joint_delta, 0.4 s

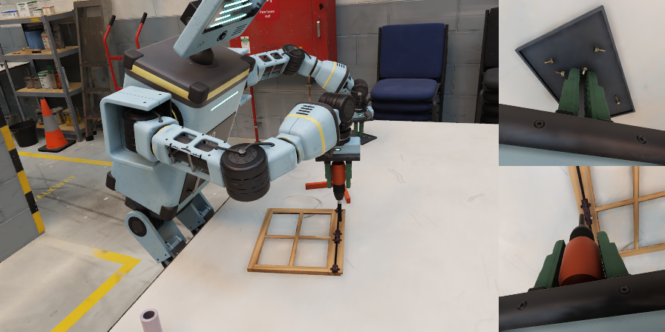R joints 106 21 -77 94 -98 101 150, 502 -64 193, 0 0 -100, -98 -21 0, 38. L joints 112 78 -121 65 -81 60 -80, 391 701 16, -5 9 -99, -92 -40 1, 8. Torso joints 421. Base. Camera 775 -1096 755, -41 81 -42, 91 41 -11

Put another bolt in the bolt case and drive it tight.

R501500501500501501500462 L500500500500500500498498 B500500500
